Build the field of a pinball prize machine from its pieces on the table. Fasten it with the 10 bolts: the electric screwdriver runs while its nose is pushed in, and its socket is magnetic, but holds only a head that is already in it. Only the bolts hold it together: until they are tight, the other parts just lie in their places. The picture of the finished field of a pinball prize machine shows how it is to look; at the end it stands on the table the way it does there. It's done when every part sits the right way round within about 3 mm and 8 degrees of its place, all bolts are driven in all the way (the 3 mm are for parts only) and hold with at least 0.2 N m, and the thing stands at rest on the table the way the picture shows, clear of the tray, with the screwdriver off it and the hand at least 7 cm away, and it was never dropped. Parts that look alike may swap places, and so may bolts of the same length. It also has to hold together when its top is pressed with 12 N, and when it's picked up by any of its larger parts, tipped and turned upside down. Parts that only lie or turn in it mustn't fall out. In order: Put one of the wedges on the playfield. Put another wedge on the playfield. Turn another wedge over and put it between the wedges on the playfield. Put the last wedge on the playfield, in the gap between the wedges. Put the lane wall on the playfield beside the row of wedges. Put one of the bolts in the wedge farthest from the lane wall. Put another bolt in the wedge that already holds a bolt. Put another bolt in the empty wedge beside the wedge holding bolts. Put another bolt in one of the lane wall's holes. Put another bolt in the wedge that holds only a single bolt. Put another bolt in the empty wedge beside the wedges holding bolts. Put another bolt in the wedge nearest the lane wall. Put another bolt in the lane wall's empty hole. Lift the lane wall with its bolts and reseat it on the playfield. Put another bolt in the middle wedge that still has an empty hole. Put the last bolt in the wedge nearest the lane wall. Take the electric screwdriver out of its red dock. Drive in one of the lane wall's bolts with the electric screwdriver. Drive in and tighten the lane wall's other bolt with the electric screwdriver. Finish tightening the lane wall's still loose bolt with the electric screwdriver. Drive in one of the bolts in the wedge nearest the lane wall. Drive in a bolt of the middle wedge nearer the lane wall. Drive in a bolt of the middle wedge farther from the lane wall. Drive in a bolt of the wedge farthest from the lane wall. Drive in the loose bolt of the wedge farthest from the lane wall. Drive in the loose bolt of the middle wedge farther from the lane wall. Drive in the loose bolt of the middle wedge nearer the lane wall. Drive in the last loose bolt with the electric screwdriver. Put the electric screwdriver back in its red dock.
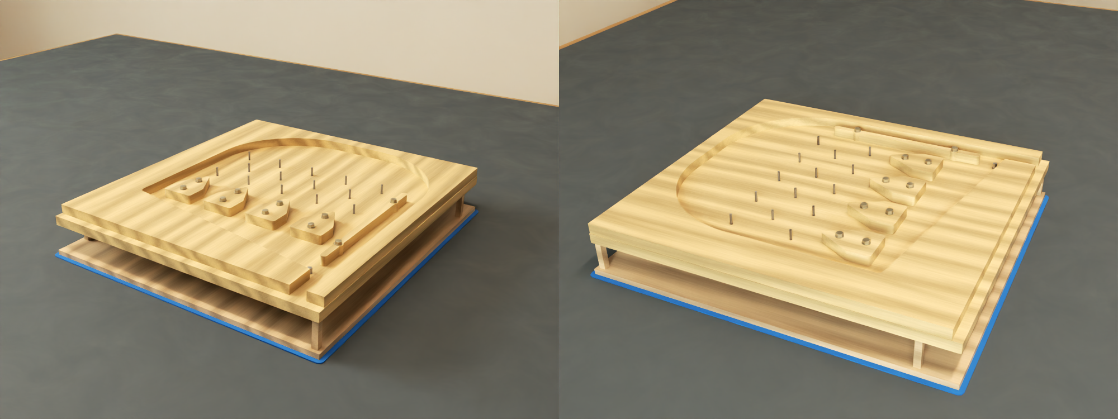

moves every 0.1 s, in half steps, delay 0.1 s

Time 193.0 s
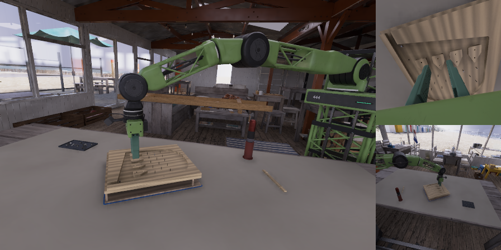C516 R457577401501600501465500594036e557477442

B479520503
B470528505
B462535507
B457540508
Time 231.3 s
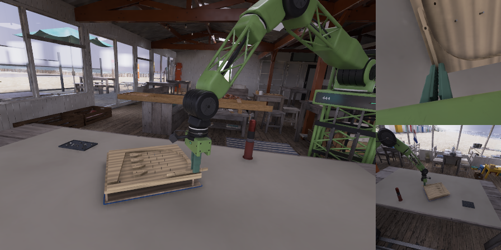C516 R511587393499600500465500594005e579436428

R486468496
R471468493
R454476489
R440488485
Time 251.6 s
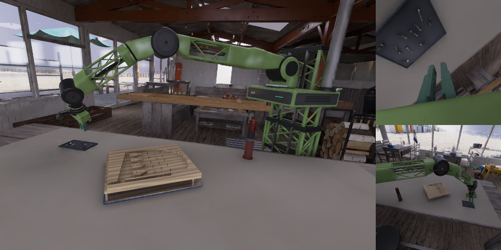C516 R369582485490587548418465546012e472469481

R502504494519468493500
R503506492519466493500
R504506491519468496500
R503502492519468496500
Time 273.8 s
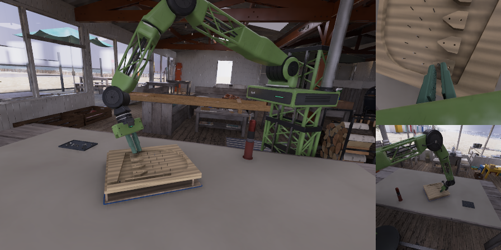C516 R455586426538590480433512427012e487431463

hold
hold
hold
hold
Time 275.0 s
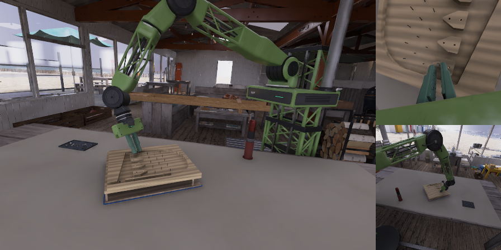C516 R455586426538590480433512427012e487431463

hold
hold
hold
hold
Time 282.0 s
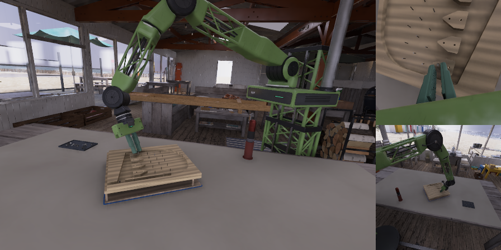C516 R455586426538590480433512427012e487431463

R496474502503506499500
R492470505504512498500
R487472508503518495500
R484478514504524493500
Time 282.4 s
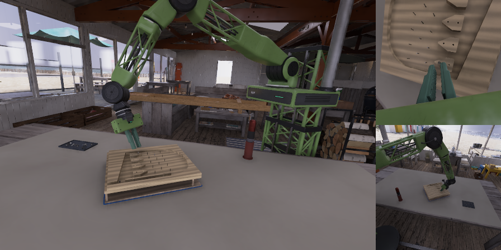C516 R454581426538590479430514430012e488427464

R479488515507530490500
R476494515509532489500
R474498519509534489500
R475500520508536488500
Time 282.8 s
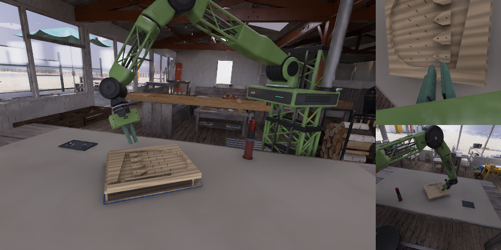C516 R449577429539589476418521447012e486426469

R474500519508536488500
R474502519508534488500
R475500517508534488500
R474500519508534488500
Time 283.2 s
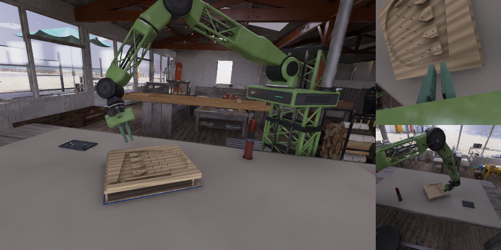C516 R444577433539587471409531471012e483429475

R472502518508534488500
R474502519509536487500
R474502519507536485500
R475502517507534485500
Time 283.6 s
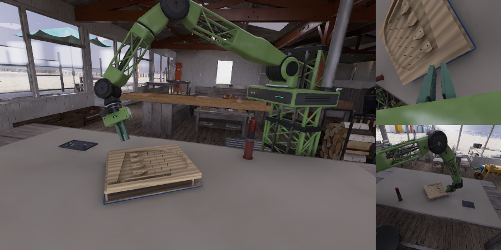C516 R438577437539585466409541497012e481432480

R474504519507534485500
R474502519507534485500
R473502520507532485500
R474502519508532484500
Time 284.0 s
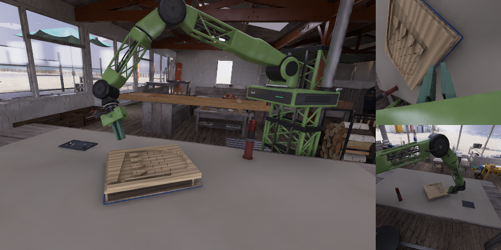C516 R433578441539583460416550522012e478435485

R474504519508534484500
R474502519506534483500
R474502519506532483500
R471504519506532483500
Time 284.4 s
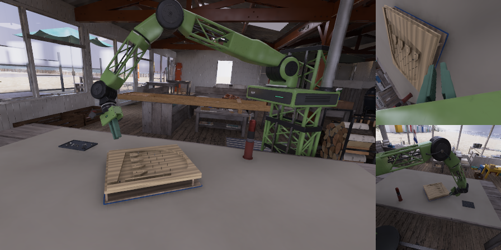C516 R427578445539581455431557544012e475439491

R471504519506532483500
R473504520506532483500
R474504519508532481500
R474504519506532480500
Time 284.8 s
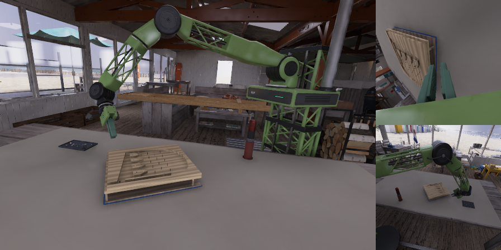C516 R421579449538578450451562561012e473444496

R471504519506532480500
R473504520506532480500
R472504518506532480500
R471504519506532480500
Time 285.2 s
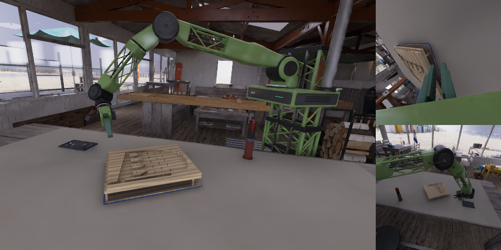C516 R415580453537575445477564573012e471449501

R471504519504530479500
R473504520504530479500
R473506520504530479500
R473504520505530477500
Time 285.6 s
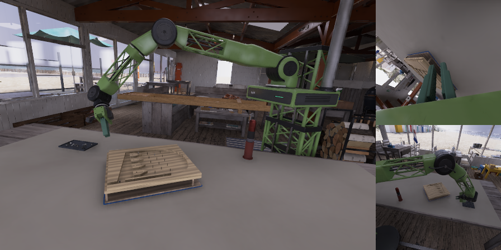C516 R409581457535572440505563578012e469455506

R471504519505530477500
R471506519504530476500
R471506519504530476500
R470504521504528476500
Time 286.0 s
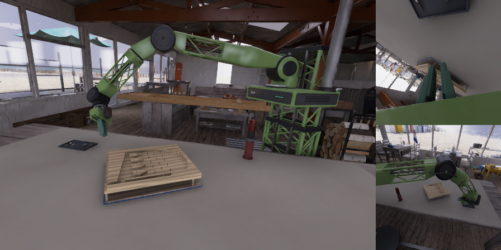C516 R403582461533568435532557576012e467461511

R471504519504528476500
R471506519505528474500
R471506519505528474500
R470506521502528475500
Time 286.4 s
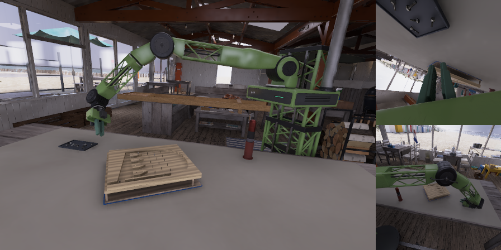C516 R396583466531565430557546568012e466468516

R471508522502526475500
R470506521503526473500
R471508519503526473500
R470508521501526472500
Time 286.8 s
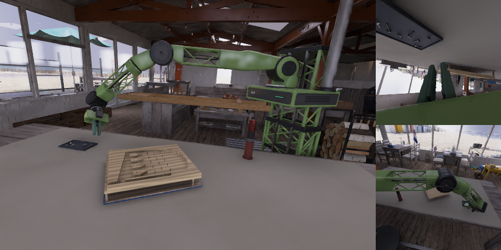C516 R390584470529561426577531556012e465477521

R469510523501526472500
R470512521503524473500
R475510517502522475500
R479508515500520478500
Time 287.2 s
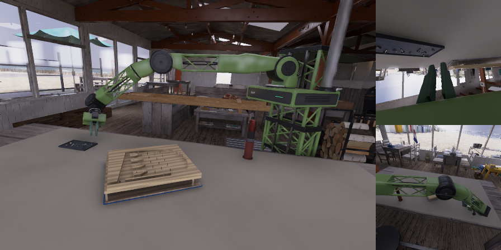C516 R383586475527556422591513540012e464489526

R481510514499516483500
R486508510500510488500
hold
hold
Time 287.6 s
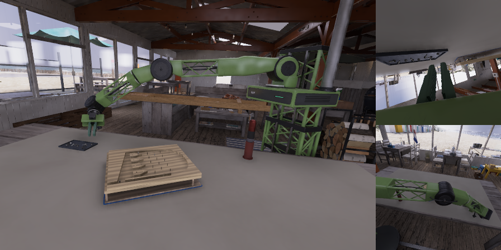C516 R379588478525553419595501530012e465498529

hold
hold
hold
hold
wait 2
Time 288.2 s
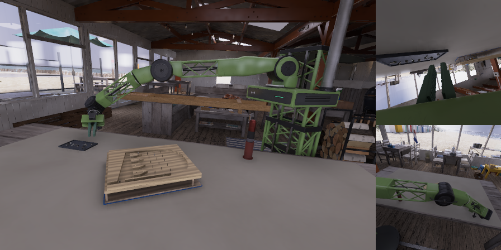C516 R379588478525553419596500529012e465498529

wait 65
R499500497500500500503
R504504491500500500503
R506510483500500500495
R510514473
R513518468
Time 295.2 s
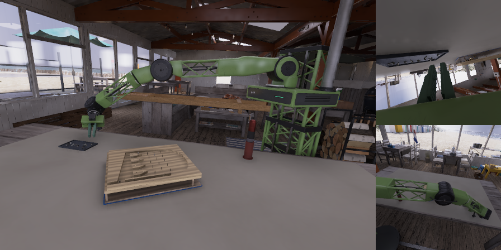C516 R380589476525553419596500529012e465498528

R514518471500498500500
R510518478
R506516487
R502510494
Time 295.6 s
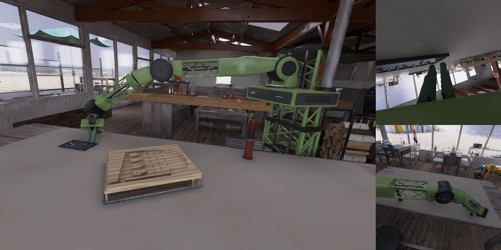C516 R382593470525553419595500530011e465498524

R500506500
R500506500
R500504500
R500504500
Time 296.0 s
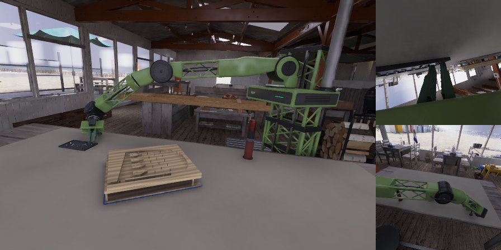C516 R383595469525553419595500530011e465500523

R500506500
hold
R500504500
R500502500500500500489
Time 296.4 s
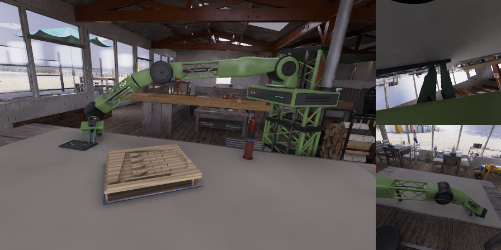C516 R383595469525553419595500530011e465501523

hold
hold
hold
hold
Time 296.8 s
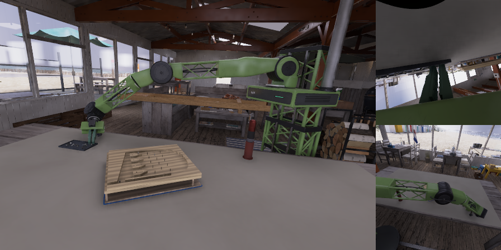C516 R383595469525553419595500530006e465501523

hold
hold
hold
hold
hold
hold
hold
R500502500
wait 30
R500498500
R500490500
R504476498503500499500
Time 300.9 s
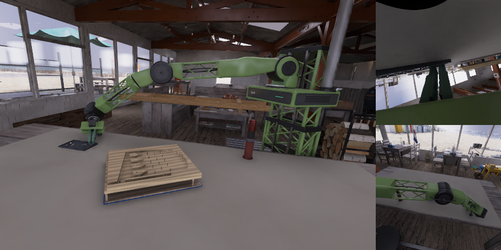C516 R383595469525553419595500530006e465501523

R509464494506502502500
R516458486511504502500
R527458480518506502500
R537464472525508502500
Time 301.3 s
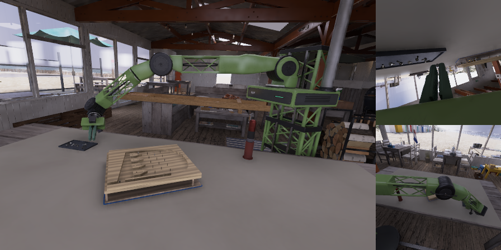C516 R384589468524556421596500528006e464487522

R546468466531510503500
R552476464536512504500
R554482464538512503500
R554486461538512503500
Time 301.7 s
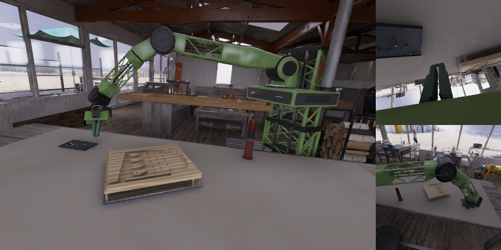C516 R394583461516572432598497520006e467458512

R554490461537512505500
R554490461537512505500
R554490461537512502500
R555492459537512502500
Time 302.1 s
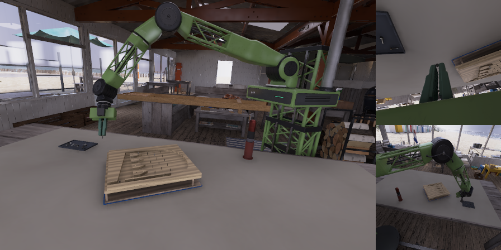C516 R405580453508587452599497510006e475437498

R556494462537512505500
R556496462537512505500
R554496461537514502500
R554498461537514502500
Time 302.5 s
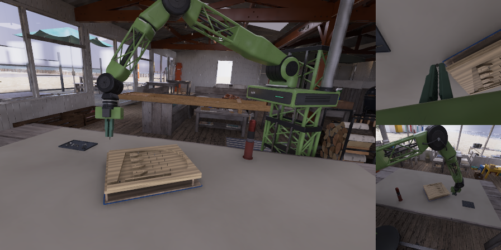C516 R417578445502597476600498500006e483425481

R554498461537512505500
R554502461537512505500
R556502462538514503500
R556504462538514503500
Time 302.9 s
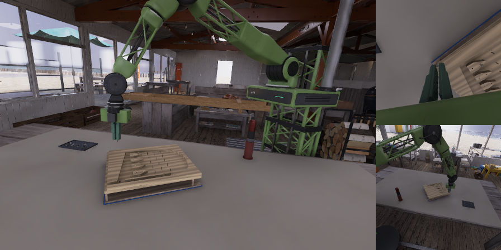C516 R429578437498600501600502491006e491420463

R554506461537514505500
R550510463536512504500
R547514468534512503500
R539516473527510503500
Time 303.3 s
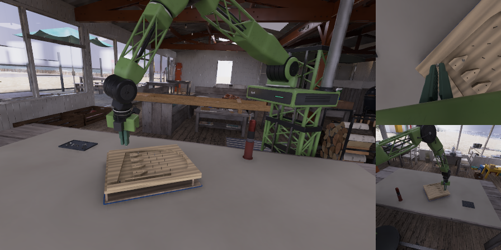C516 R440579429496596526598509483006e499422446

R530516479522508502500
R520512487515506503500
hold
hold
